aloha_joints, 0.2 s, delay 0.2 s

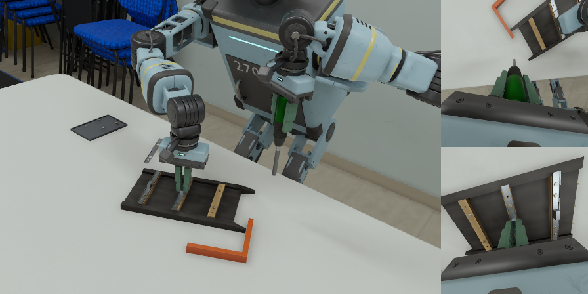R joints 115 -6 -94 62 -94 83 -139, 541 84 800, 0 0 -100, 46 -89 0, 7. L joints 138 58 -85 118 107 -103 43, 431 269 1012, 0 0 -100, -33 -94 0, 31. Torso joints 352. Base. Camera 1243 707 1461, -70 -51 -50, -63 77 8
[2.403, 1.014, -1.481, 2.053, 1.873, -1.792, 0.745, 0.28, 2.000, -0.103, -1.648, 1.076, -1.637, 1.455, -2.434, 0.07, 0.352, 0.000, 0.000, 0.000]

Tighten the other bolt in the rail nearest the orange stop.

[2.404, 1.013, -1.480, 2.053, 1.874, -1.793, 0.745, 0.00, 2.000, -0.103, -1.648, 1.075, -1.637, 1.455, -2.435, 0.07, 0.352, 0.000, 0.000, 0.000]
